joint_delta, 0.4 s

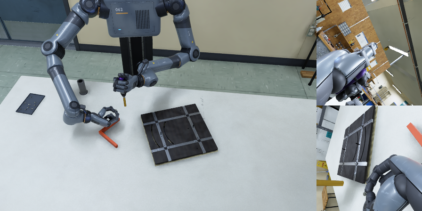R joints 40 50 -55 73 140 -70 16, 491 -108 84, -68 74 -1, 61 55 -57, 0, tips 17 39 107, 24 50 109, 6 44 68, -13 42 61. L joints 10 23 -47 116 42 5 70, 483 -114 292, -5 -97 25, -98 -1 -20, 0, tips 70 -94 79, 25 -47 84, 6 -37 73, -13 -38 73. Torso joints 654. Base. Camera 1411 43 1087, -69 5 -73, 7 100 0

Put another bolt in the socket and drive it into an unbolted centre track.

R463491517561509592549500t501502498i500497498m500500500r500500500 L499496491490497509494500t497498500i500501498m500499496r500499496 T503 B500500500
